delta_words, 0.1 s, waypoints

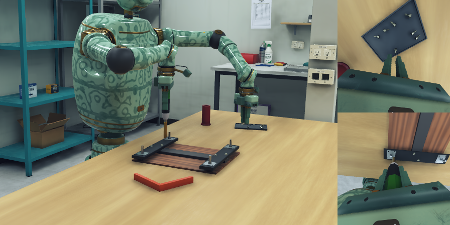R -6 342 1819, 0 100 0, -11 0 -99, 30. L 356 462 2129, 0 100 0, 58 0 -81, 13. Base. Camera 502, 0 20 98, 100 -2 0

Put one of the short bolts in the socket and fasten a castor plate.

R down 2 tipaway 0 close 29 L right 0 open 11 B500500500
